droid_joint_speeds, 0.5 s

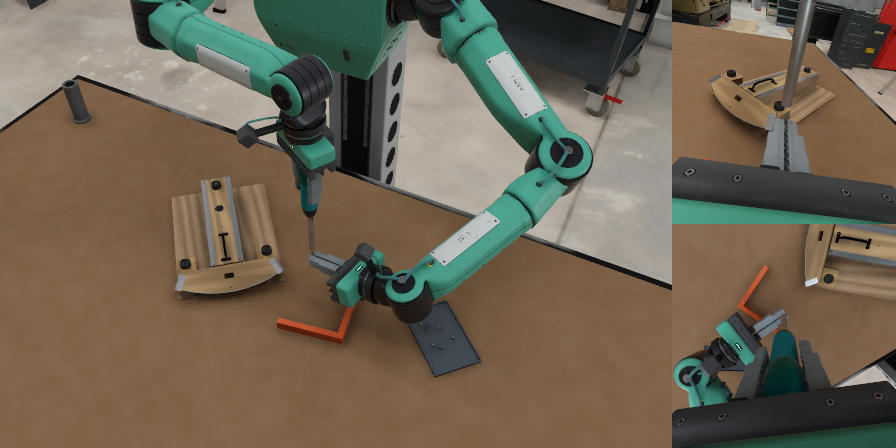R joints 99 -14 -87 61 -83 95 -74, 565 221 297, -1 1 -100, -50 -86 0, 34. L joints 53 56 -72 83 -29 70 -102, 562 233 115, -16 -96 -24, -99 17 -1, 2. Torso joints 614. Base. Camera 1224 630 1034, -60 -33 -73, -47 88 0

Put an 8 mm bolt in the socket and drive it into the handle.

[-0.03, 0.01, -0.02, 0.04, -0.02, -0.03, 0.03, 0.99, 0.00, 0.00, 0.00, 0.00, 0.00, 0.00, 0.00, 0.97, 0.000, 0.000, 0.000, 0.000]
